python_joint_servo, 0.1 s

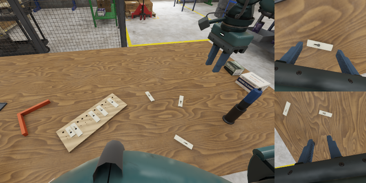R joints 113 67 -97 104 -77 102 130, 421 -338 244, 0 0 -100, 100 -3 0, 34. L joints 105 93 -119 83 -87 77 -50, 330 604 38, -2 -3 -100, -63 -77 4, 86. Torso joints 317. Base. Camera 109 -13 486, 68 -12 -72, -17 -99 0
right.servo_j([1.978, 1.165, -1.689, 1.823, -1.348, 1.777, 2.272])
right.gripper.move(0.034)
left.servo_j([1.826, 1.625, -2.083, 1.443, -1.524, 1.343, -0.876])
left.gripper.move(0.086)
torso.move(0.317)
base.move(0.000, 0.000, 0.000)

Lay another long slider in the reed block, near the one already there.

left.servo_j([1.790, 1.605, -2.110, 1.422, -1.503, 1.284, -0.892])
